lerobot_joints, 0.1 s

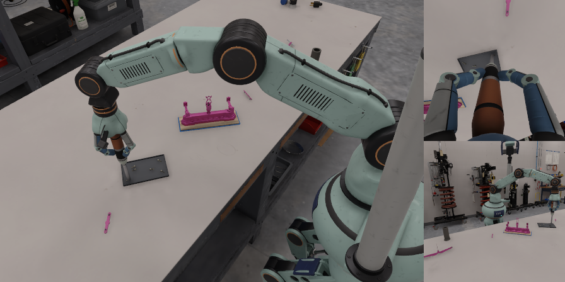R joints -26 51 54 -4 66 17, 579 295 150, 1 2 -100, 98 17 1, 22, tips 0 -27 145, 13 7 143, -14 7 143. Torso joints 253. Base. Camera -12 622 836, 42 -55 -73, -80 -60 -1
{"j1.pos": -26.2, "j2.pos": 50.5, "j3.pos": 53.9, "j4.pos": -3.5, "j5.pos": 66.4, "j6.pos": 17.3, "grip.pos": 15, "thumb_x.pos": 0.0, "thumb_y.pos": -26.6, "thumb_z.pos": 145.1, "index_x.pos": 13.0, "index_y.pos": 6.7, "index_z.pos": 142.7, "middle_x.pos": -13.7, "middle_y.pos": 6.8, "middle_z.pos": 142.8, "t1.pos": 253.0, "forward.pos": 0.0, "left.pos": 0.0, "turn_left.pos": 0.0}

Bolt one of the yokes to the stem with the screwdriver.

{"j1.pos": -26.8, "j2.pos": 50.6, "j3.pos": 53.8, "j4.pos": -3.6, "j5.pos": 66.6, "j6.pos": 16.1, "grip.pos": 5, "thumb_x.pos": 0.0, "thumb_y.pos": 2.4, "thumb_z.pos": 129.1, "index_x.pos": -5.0, "index_y.pos": -12.3, "index_z.pos": 125.7, "middle_x.pos": 6.5, "middle_y.pos": -13.8, "middle_z.pos": 123.8, "t1.pos": 253.1, "forward.pos": 0.0, "left.pos": 0.0, "turn_left.pos": 0.0}
